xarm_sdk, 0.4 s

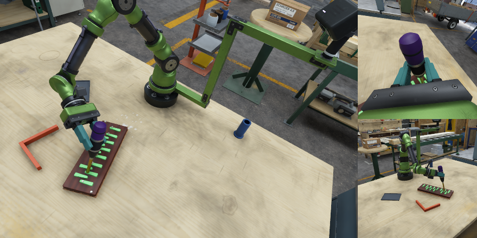R 451 59 918, 29 88 -37, 92 -15 36, 37. Camera 654 378 1460, -62 -24 -74, -53 83 18
arm.set_servo_cartesian([450.6, 59.0, 917.6, 136.3, -58.9, 120.0])
arm.set_gripper_position(335)

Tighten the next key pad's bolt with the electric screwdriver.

arm.set_servo_cartesian([444.9, 60.3, 923.8, 133.5, -57.3, 122.9])
arm.set_gripper_position(1)
